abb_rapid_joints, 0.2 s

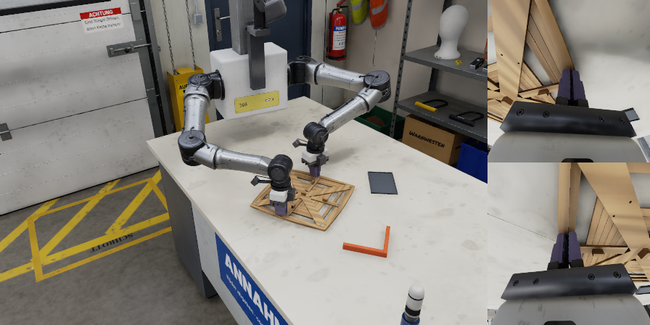R joints 75 24 -83 76 -103 87 2, 606 -119 26, -1 0 -100, -77 63 1, 5. L joints 92 31 -112 115 82 -71 -86, 436 103 28, 0 1 -100, -17 99 0, 2. Torso joints 216. Base. Camera 1651 -568 896, -82 26 -51, 33 94 -6
T_ROB_R: MoveAbsJ [74.8,23.8,-83.5,76.5,-103.5,87.2,1.7], vmax, fine, tool0;
T_ROB_R: g_MoveTo 5.4;
T_ROB_L: MoveAbsJ [91.9,31.2,-111.6,114.6,82.4,-70.8,-85.8], vmax, fine, tool0;
T_ROB_L: g_MoveTo 2.2;
Set_torso [215.6];
Set_base [0.0,0.0,0.0];

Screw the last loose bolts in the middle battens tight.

T_ROB_R: MoveAbsJ [73.5,23.6,-81.5,77.7,-105.0,88.2,30.6], vmax, fine, tool0;
T_ROB_R: g_MoveTo 5.9;
T_ROB_L: MoveAbsJ [91.9,31.5,-112.1,114.7,82.3,-70.4,-96.7], vmax, fine, tool0;
T_ROB_L: g_MoveTo 6.0;
